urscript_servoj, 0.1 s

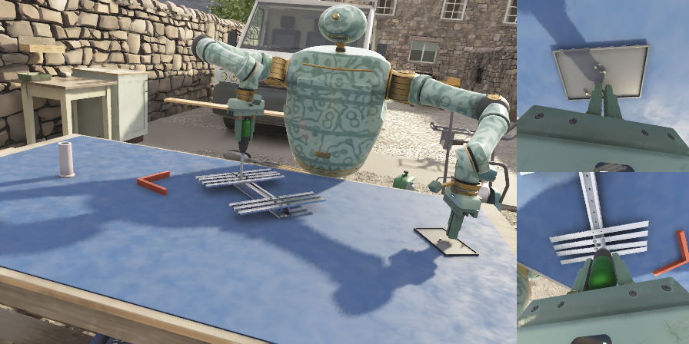R joints 121 47 -112 114 -108 93 -20, 467 -212 180, 0 1 -100, 82 -57 0, 34. L joints 93 62 -104 81 -114 81 -79, 523 438 27, 0 0 -100, -97 -25 0, 6. Torso joints 254. Base. Camera 1591 231 457, -90 -31 -31, -35 93 9
servoj([2.1120, 0.8254, -1.9471, 1.9868, -1.8928, 1.6303, -0.3534]) # right
rq_move(175) # right
servoj([1.6267, 1.0745, -1.8150, 1.4182, -1.9926, 1.4190, -1.3714]) # left
rq_move(241) # left
set_torso([0.254])
set_base([0.000, 0.000, 0.0000])

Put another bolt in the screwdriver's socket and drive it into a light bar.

servoj([2.0955, 0.8239, -1.9511, 1.9822, -1.8990, 1.6149, -0.3485]) # right
rq_move(198) # right
servoj([1.6093, 1.0531, -1.8044, 1.4081, -1.9975, 1.4177, -1.1636]) # left
rq_move(254) # left
set_torso([0.257])
